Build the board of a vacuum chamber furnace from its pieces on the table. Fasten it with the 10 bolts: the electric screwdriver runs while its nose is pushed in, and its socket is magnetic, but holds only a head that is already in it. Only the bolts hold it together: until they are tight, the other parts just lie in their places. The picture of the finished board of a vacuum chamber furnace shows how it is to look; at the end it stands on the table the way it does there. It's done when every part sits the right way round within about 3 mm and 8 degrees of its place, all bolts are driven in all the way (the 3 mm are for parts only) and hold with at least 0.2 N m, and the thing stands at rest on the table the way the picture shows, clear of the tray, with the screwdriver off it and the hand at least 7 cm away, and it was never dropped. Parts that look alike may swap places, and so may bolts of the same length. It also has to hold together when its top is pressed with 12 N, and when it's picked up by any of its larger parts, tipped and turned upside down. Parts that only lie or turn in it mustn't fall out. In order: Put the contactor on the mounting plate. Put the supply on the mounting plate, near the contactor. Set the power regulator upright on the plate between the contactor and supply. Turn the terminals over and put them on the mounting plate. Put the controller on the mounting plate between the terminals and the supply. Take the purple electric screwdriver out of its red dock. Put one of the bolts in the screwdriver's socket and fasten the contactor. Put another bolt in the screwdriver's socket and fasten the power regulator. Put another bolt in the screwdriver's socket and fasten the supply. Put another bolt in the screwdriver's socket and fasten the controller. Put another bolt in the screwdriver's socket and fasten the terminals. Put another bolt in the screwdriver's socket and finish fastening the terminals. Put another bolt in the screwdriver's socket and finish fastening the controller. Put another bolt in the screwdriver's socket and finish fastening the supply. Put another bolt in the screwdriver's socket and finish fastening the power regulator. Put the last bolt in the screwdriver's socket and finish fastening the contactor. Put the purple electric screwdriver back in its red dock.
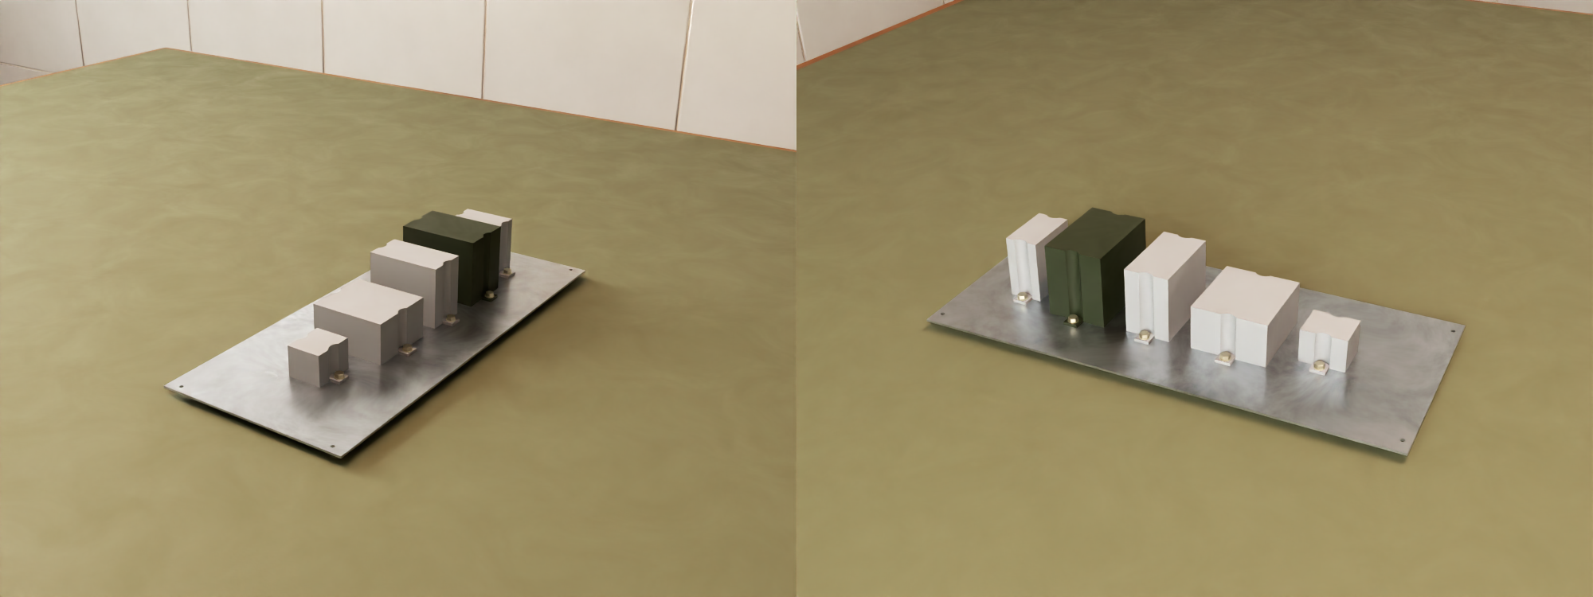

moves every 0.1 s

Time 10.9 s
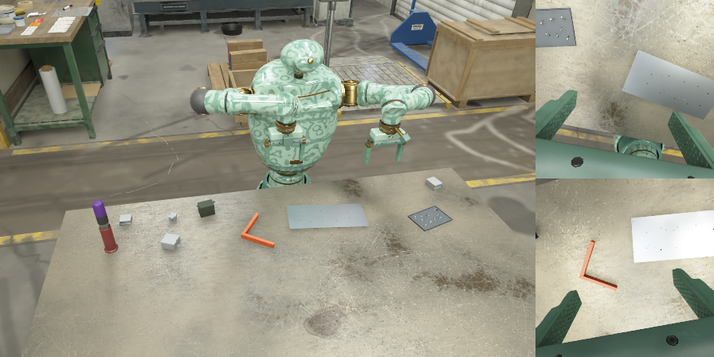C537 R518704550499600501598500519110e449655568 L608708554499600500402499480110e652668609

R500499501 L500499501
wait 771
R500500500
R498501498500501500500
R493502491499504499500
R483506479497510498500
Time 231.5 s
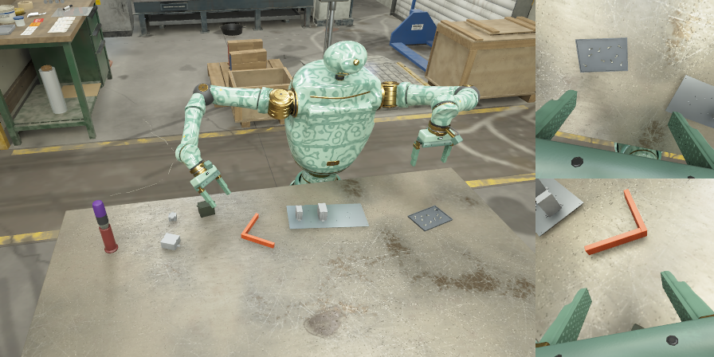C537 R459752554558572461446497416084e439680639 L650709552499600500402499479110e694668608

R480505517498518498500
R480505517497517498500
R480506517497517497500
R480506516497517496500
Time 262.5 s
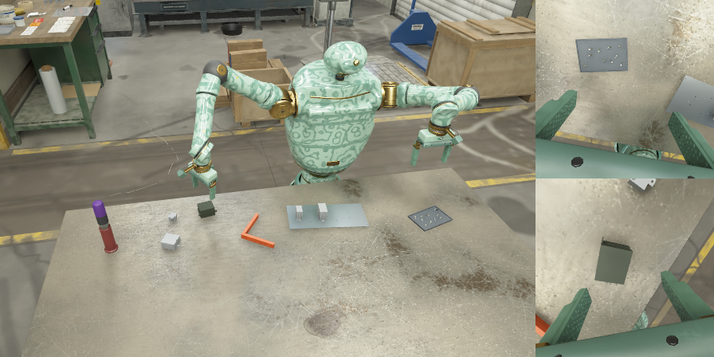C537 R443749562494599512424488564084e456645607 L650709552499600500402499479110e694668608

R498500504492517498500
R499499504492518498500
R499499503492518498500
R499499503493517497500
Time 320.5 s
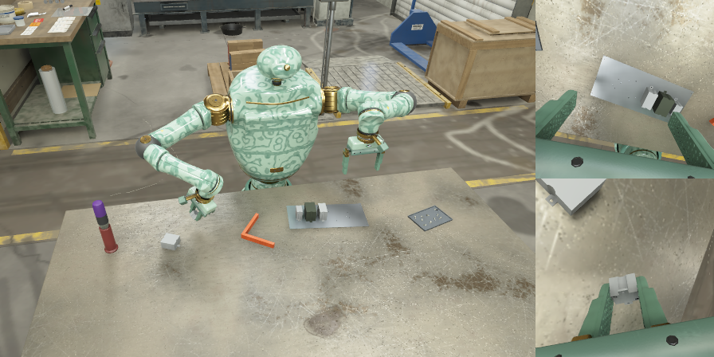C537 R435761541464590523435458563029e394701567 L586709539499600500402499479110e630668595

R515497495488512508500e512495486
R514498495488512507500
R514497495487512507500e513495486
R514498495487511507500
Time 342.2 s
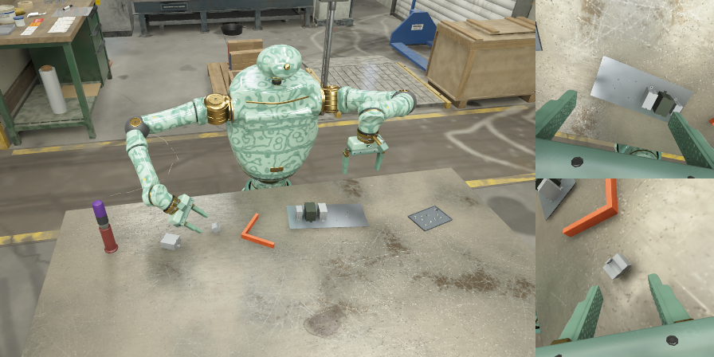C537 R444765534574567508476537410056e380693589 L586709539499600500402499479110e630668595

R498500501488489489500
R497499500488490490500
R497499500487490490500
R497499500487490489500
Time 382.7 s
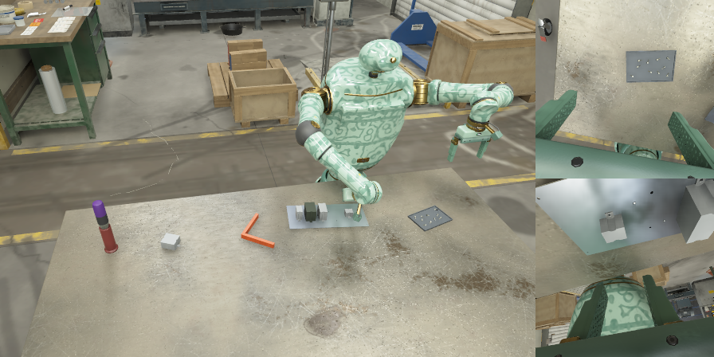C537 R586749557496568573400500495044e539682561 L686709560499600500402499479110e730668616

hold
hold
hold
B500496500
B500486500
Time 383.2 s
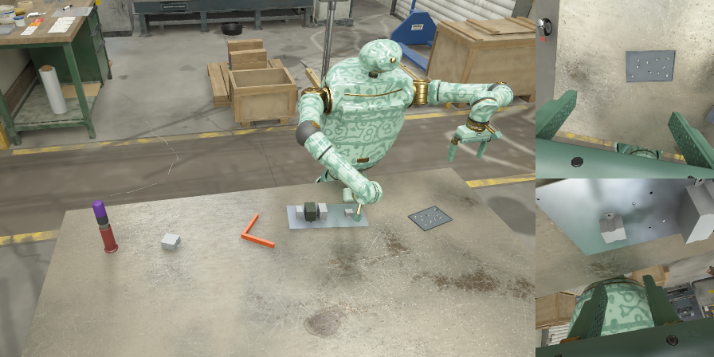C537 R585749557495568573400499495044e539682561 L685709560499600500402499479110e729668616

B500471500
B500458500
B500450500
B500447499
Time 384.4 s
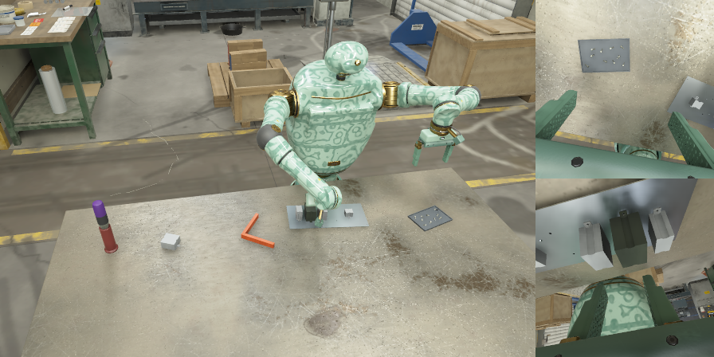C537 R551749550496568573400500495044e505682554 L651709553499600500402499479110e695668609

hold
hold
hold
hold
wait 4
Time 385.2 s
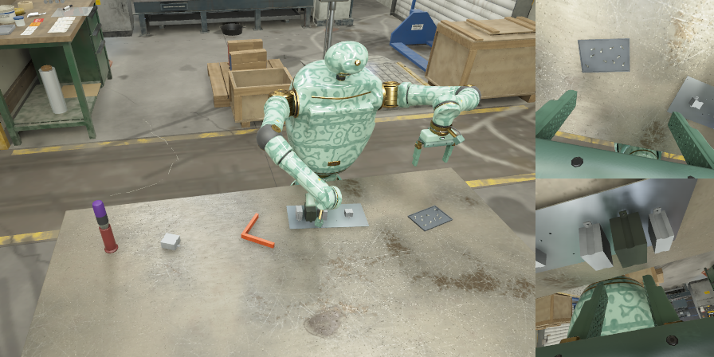C537 R551749550496568573400500495044e505682554 L651709553499600500402499479110e695668609

hold
R499500500500500500536
R494500499499500500500
R486501498497501501500
R473502495493501501500
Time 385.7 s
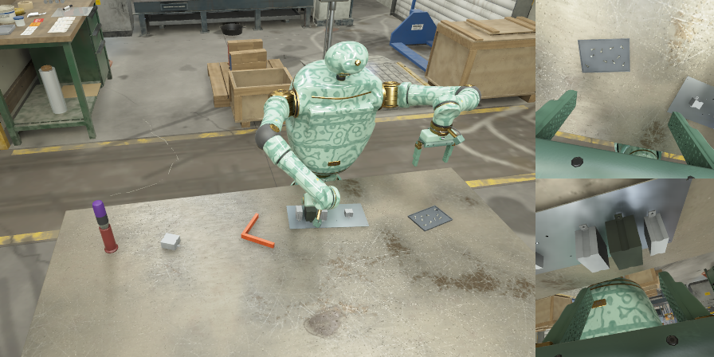C537 R549749549496569572400499495080e503682554 L651709553499600500402499479110e695668609

R461504492490501502500
R453504490489502502500
R451504489489502502500
R450504489488502503500e459498518
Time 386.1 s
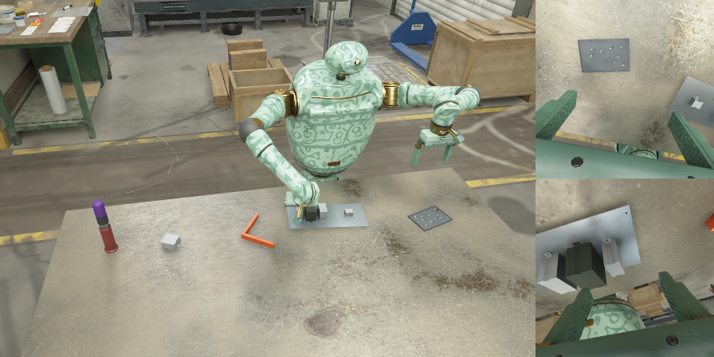C537 R531751545496579561400496498080e488678559 L651709553499600500402499479110e695668609

R450504490488502503500
R450503490488502502500
R450502489488502502500e463502524
R449502489488502502500
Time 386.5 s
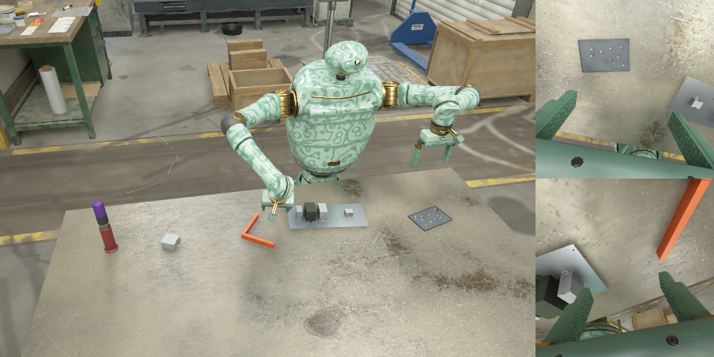C537 R510753541495588546400493503080e471678569 L651709553499600500402499479110e695668609

R447502488488502502500
R448502487488502502500e471507527
R449503488488503502500
R449503488488503502500
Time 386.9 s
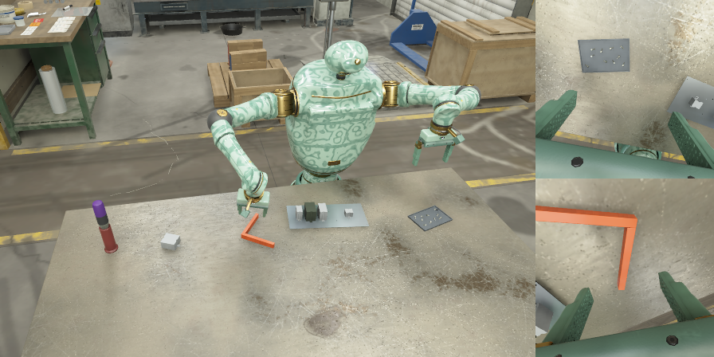C537 R488754536494595531401492508080e459681580 L651708553499600500402499479110e695668609

R450502487488503502500
R449502487487502501500
R448503488487502501500
R447504489488503501500
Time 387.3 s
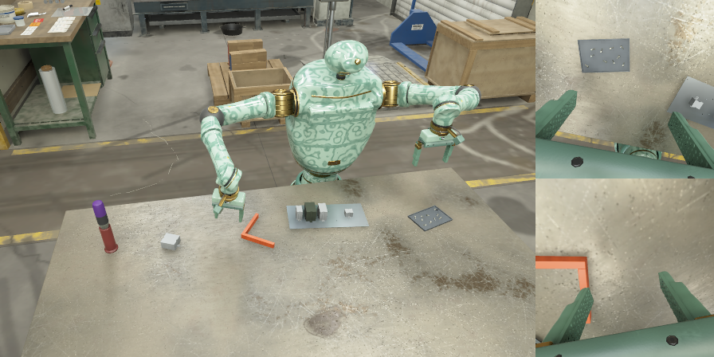C537 R466755531494599513401492513080e451683591 L651709553499600500402499479110e695668609

R449504489488503501500
R449503489488503501500
R449502488487503500500
R449501488487503500500
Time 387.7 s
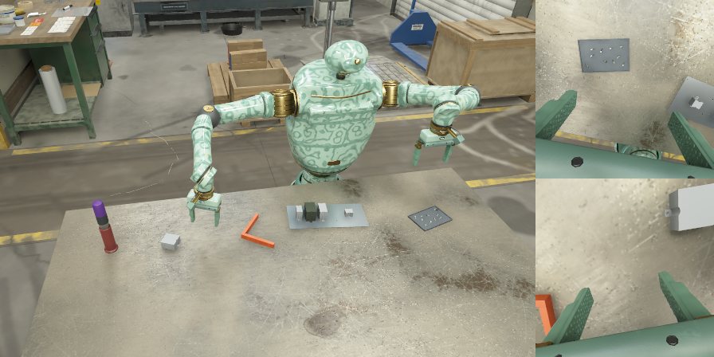C537 R444757526494600497402495519080e447686598 L651709553499600500402499479110e695668609

R451500488488503500500
R453499488488503500500
R456499488488503500500
R465500491490502500500
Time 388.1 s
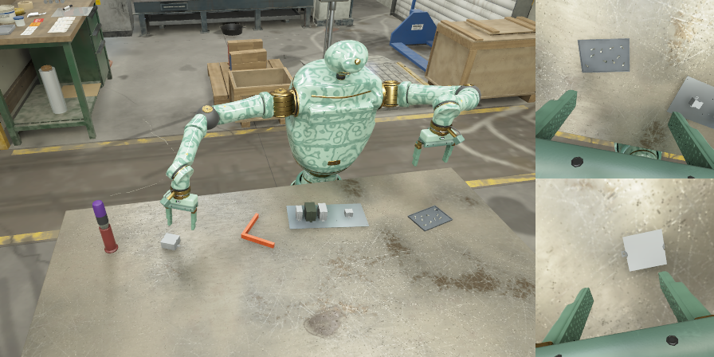C537 R427757522494598482403498523080e446688600 L651709553499600500402499479110e695668609

R476500493493501500500
R487500496496501500500
hold
hold
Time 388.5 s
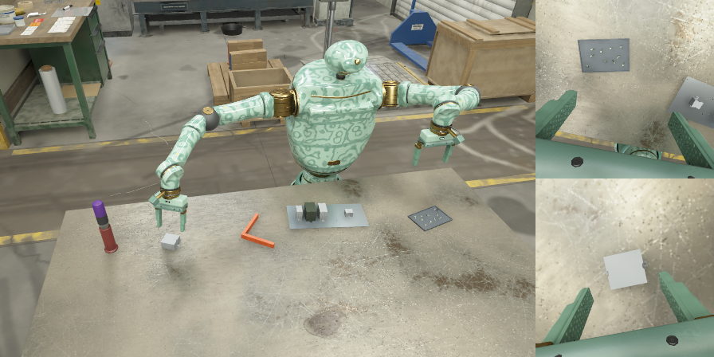C537 R417757520494596474403501525080e446688599 L651709553499600500402499479110e695668609

hold
hold
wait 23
R500501499
R498506498
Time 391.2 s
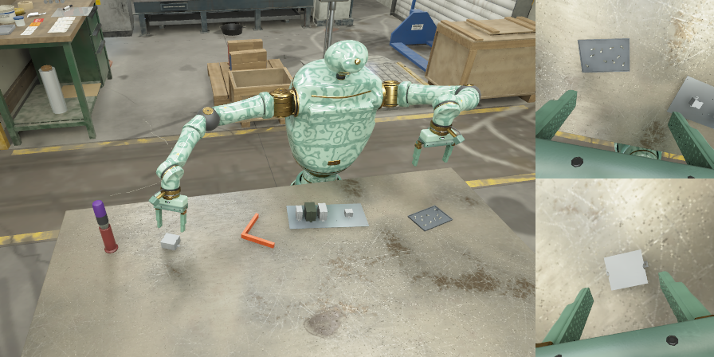C537 R418758519494596474403501525080e446688599 L651709553499600500402499479110e695668609

R497513497
R497521495
R498526493
R498524494
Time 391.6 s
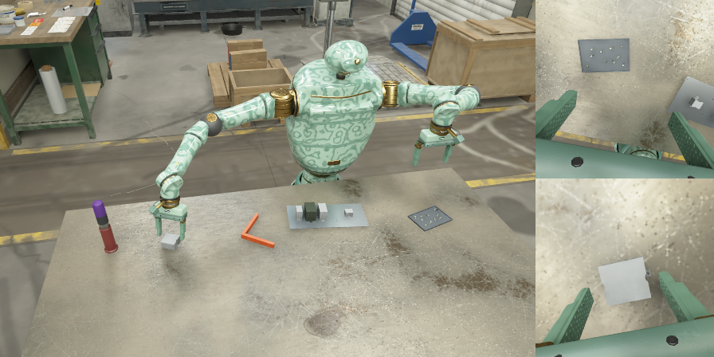C537 R416767517494596474403501525080e449691593 L651709553499600500402499479110e695668609

R498517495
R499510497
R500505499
hold
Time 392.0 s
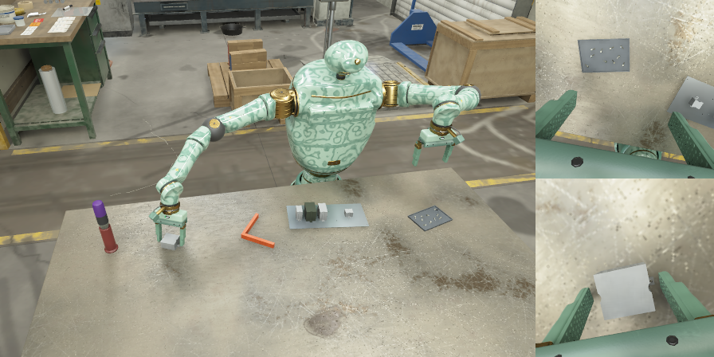C537 R416771516494596474403501525080e452694589 L651709553499600500402499479110e695668609

hold
hold
R500500500500500500460
hold
hold
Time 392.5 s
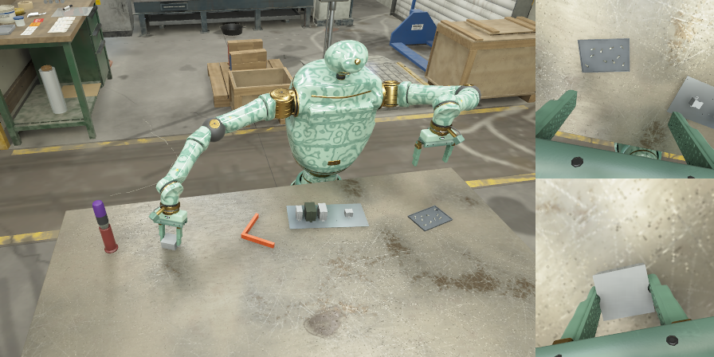C537 R416772516494596474403501525053e452694589 L651709553499600500402499479110e695668609

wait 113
R500498501
R499494500
R500488500
R503481500500500499500
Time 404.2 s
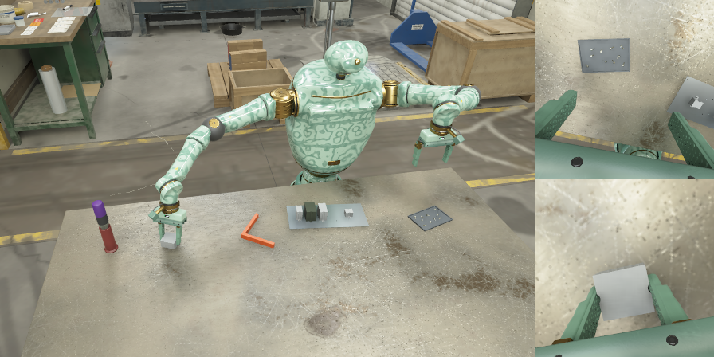C537 R416769516494596474403501525054e452693589 L651709553499600500402499479110e695668609

R510478501501501497500
R525482502502502494500
R540488503503502490500
R551492504503502488500
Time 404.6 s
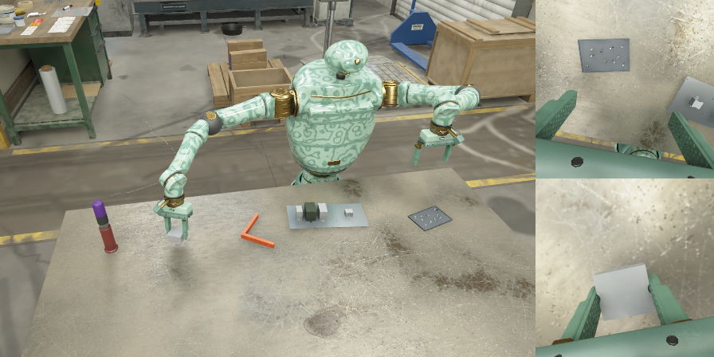C537 R425762516501597476404508527054e449689594 L651709553499600500402499479110e695668609

R556493504504503486500
R558495505504503486500
R559495506505503485500
R557495506505503486500
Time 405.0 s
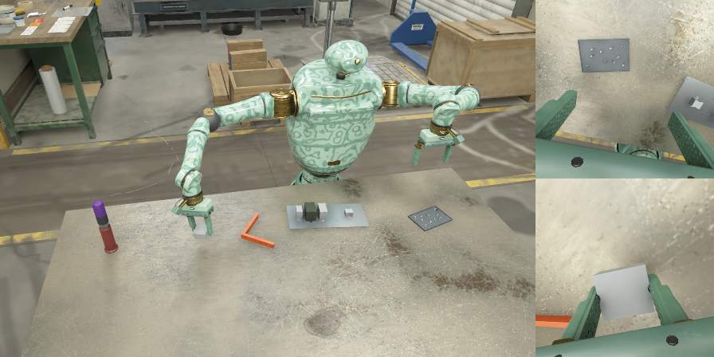C537 R449760518519596481408524532054e447689597 L651709553499600500402499479110e695668609

R557495506505503486500
R559496505506503486500e503497494
R560496504506502486500
R559495503506502486500
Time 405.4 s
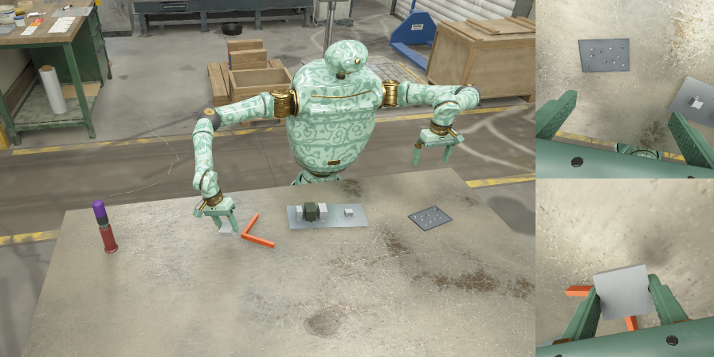C537 R473758519536592488416538539054e448688595 L651708553499600500402499479110e695668609

R558495503507503486500
R559495503507503486500
R561495504507502487500
R559495506507502487500
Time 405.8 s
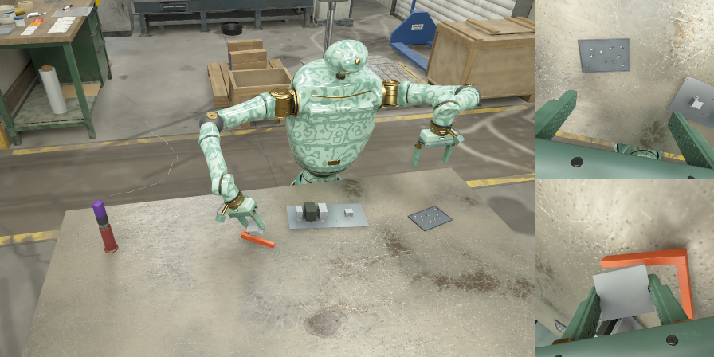C537 R498756520553585495426549546054e451689590 L651709553499600500402499479110e695668609

R556495507507502487500e509502487
R555495508507502486500
R554494508508502487500
R555494506508502487500
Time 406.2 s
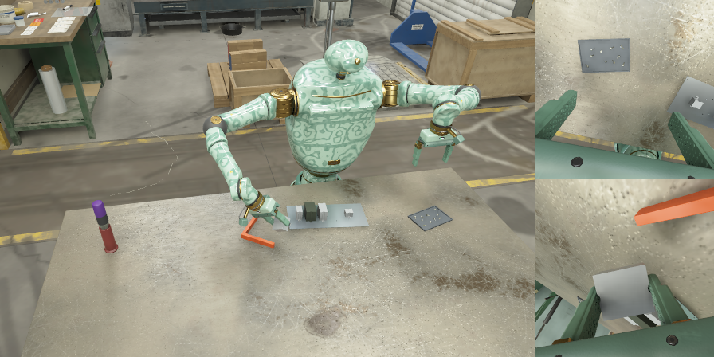C537 R520754523567574502437556553054e455691584 L651709553499600500402499479110e695668609

R557493504508502487500
R558492504508502487500
R558491504508501488500e520508479
R557491503509501488500
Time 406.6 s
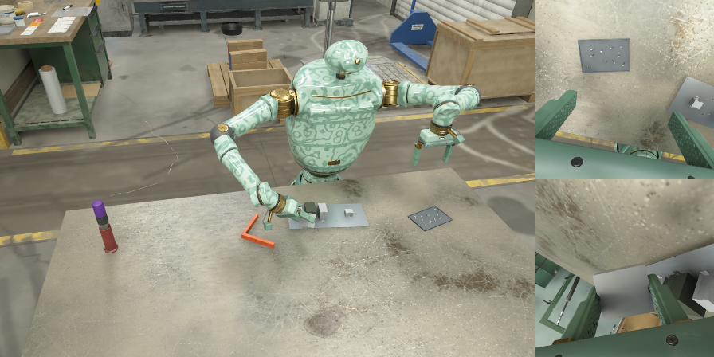C537 R544751525579561508448559561054e462694576 L651709553499600500402499479110e695668609

R556492503509501488500
R556493505509501488500
R556494506509501488500
R556494504509500488500
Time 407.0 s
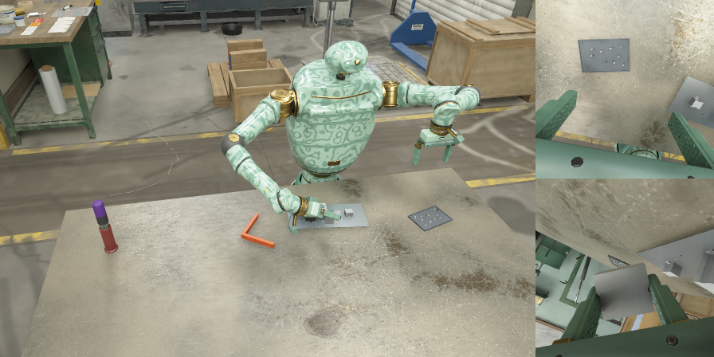C537 R567748526588545515458558569054e473701568 L651708553499600500402499479110e695668609

R556494503509500488500
R556494503509500488500
R555494504509500488500
R552494503509500489500
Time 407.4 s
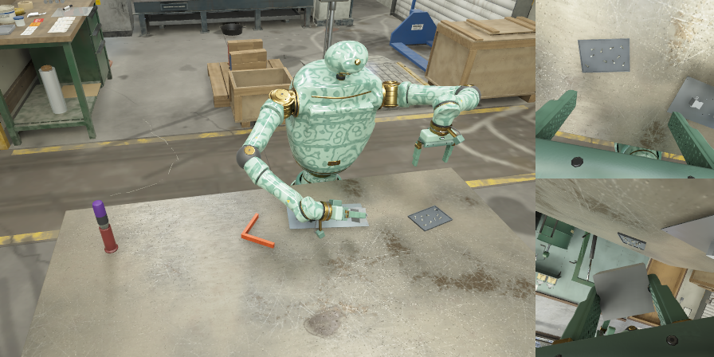C537 R588746527593530520466556576054e488710562 L651709553499600500402499479110e695668609

R545494501509500490500e538515493
R534495501507500492500
R522497502504500495500
R510499502
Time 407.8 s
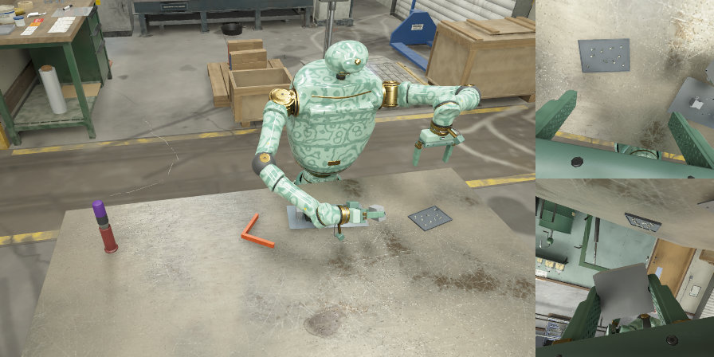C537 R605744528596515524472551582054e501715560 L651709553499600500402499479110e695668609

hold
hold
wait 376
R500499501499500500500
R499500502496499501500
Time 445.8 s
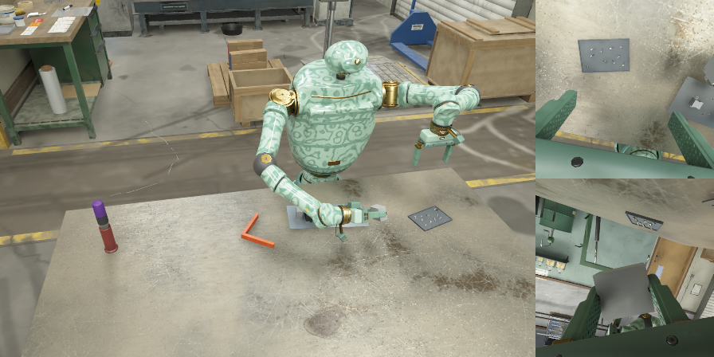C537 R606744528596514524472551582054e502715560 L651709553499600500402499479110e695668609

R497501503492499501500
R495503505488498502500
R493504507484497503500
R492502508482497504500
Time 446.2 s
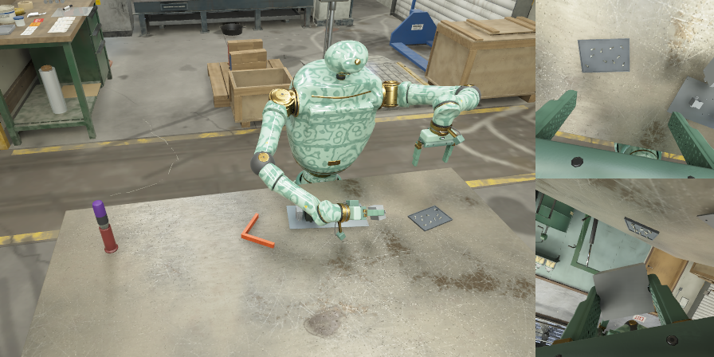C537 R604745529595521523468563571054e499713560 L651709553499600500402499479110e695668609

R492502507482496504500
R492502506483496504500
R492502506483495504500
R492503507483495504500
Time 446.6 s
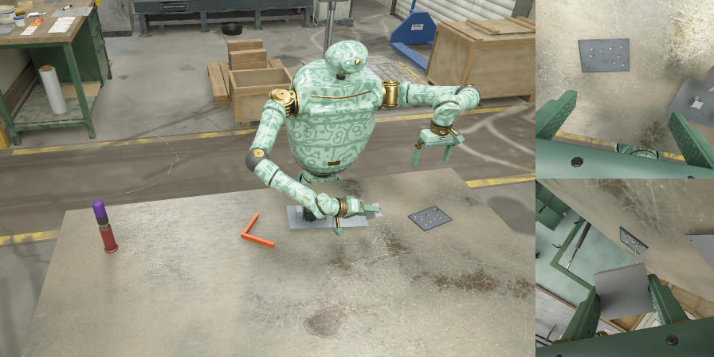C537 R601747532592533522461577551054e494709560 L651709553499600500402499479110e695668609

R493502507483494504500
R493502507483494504500
R493503507483493504500
R493503507483493504500
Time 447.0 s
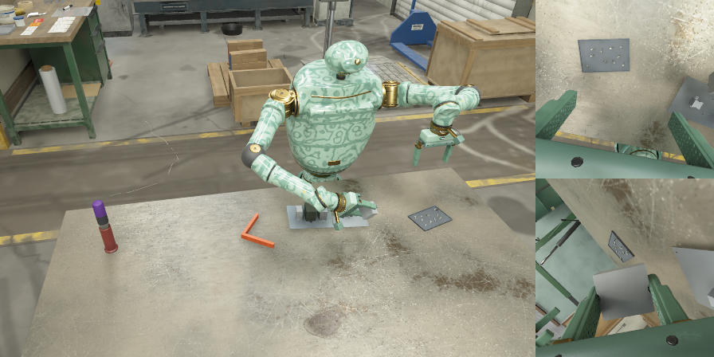C537 R598748535588543520452584527054e491705560 L651709553499600500402499479110e695668609

R492503507483492505500
R491503508483492505500
R491503508484492504500
R492503507484491504500
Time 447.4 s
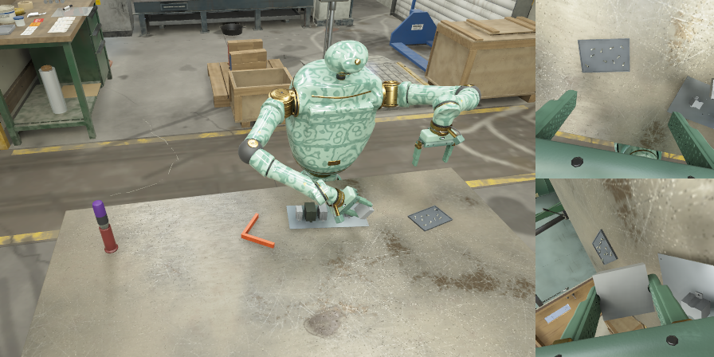C537 R595750538582554518445584500054e488700560 L651709553499600500402499479110e695668609

R492502507485490505500
R492503508485490505500
R492502508485490505500
R492502507486490505500
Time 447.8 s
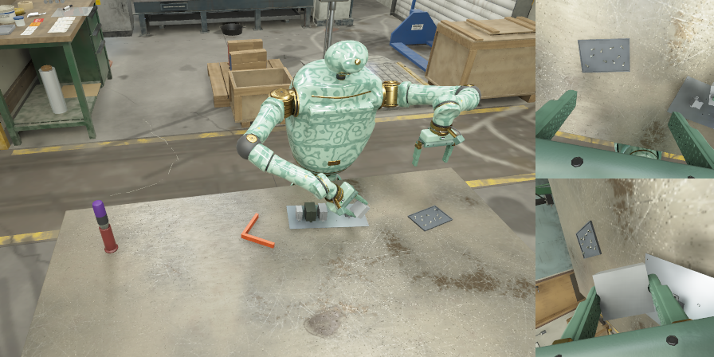C537 R592751541577562516442578477054e487694560 L651709553499600500402499479110e695668609

R492502506486489506500
R492502507486489505500
R492502507486489505500
R491503507486488506500
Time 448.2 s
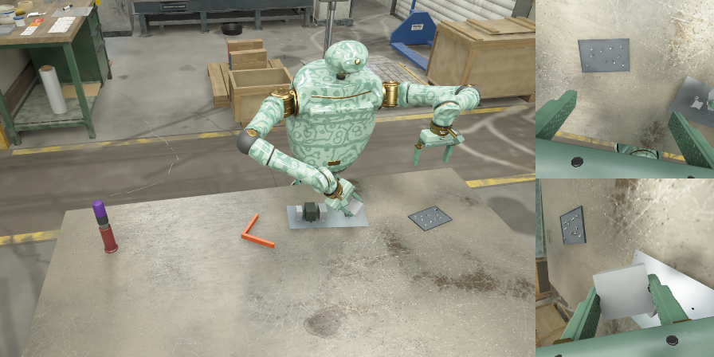C537 R588752544568572513442564449054e487689559 L651709553499600500402499479110e695668609

R491502507487488506500
R491502507488487506500
R491502506488487506500
R491502507488487506500e505484499
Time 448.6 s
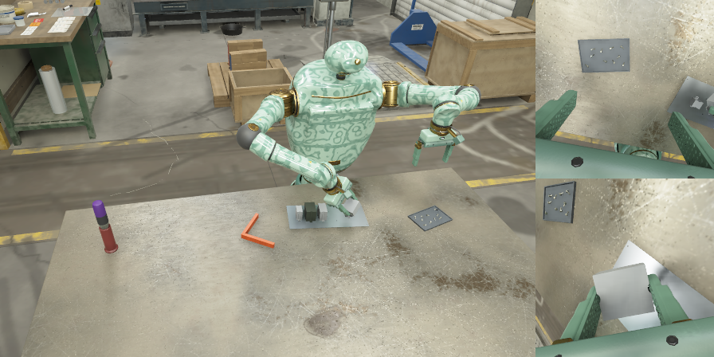C537 R584754547559580511449548428054e488683559 L651709553499600500402499479110e695668609

R491501507489487506500
R491501508489486506500
R491501508489486506500
R492502508490486507500
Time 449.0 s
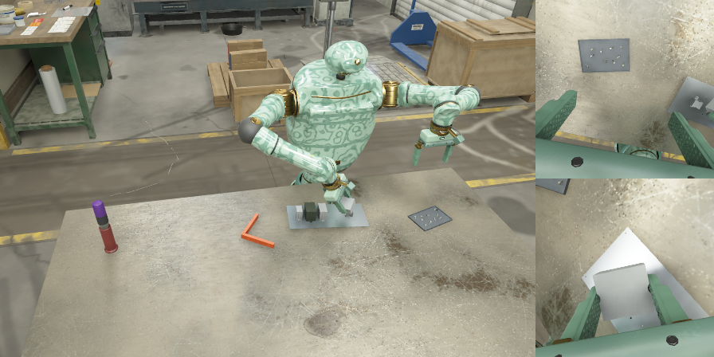C537 R581755549551585509460533415054e489677559 L651709553499600500402499479110e695668609

R492502508490485507500
R491502507491485507500
R491501506491485507500
R491501506492485507500
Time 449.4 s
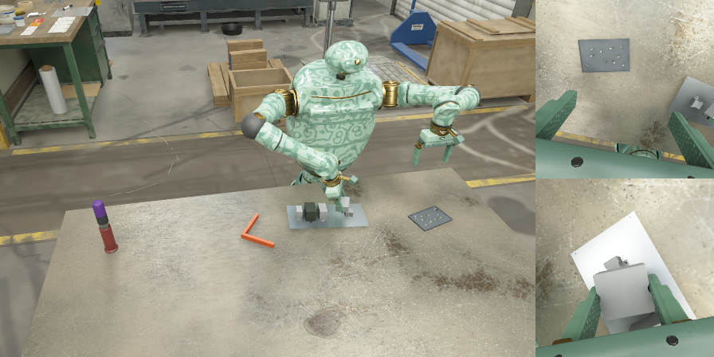C537 R576756552540592506480515403054e492673559 L651709553499600500402499479110e695668609

R492501507492485507500
R491502507492485507500
R491504506494487506500
R493509505496489505500
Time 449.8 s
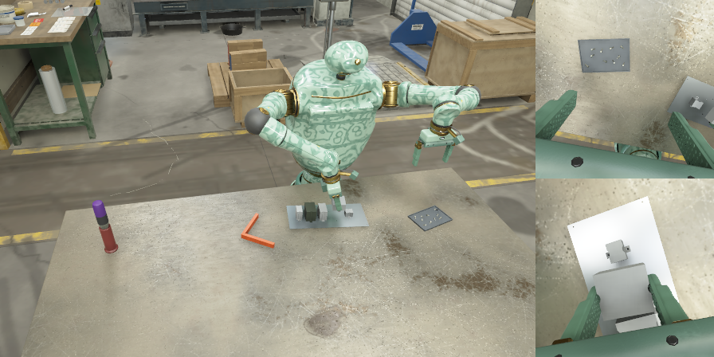C537 R573757555530595503500503400054e495668559 L651709553499600500402499479110e695668609

R496514503497493504500
R498518502498497502500
R499517501
R500514501e499514497
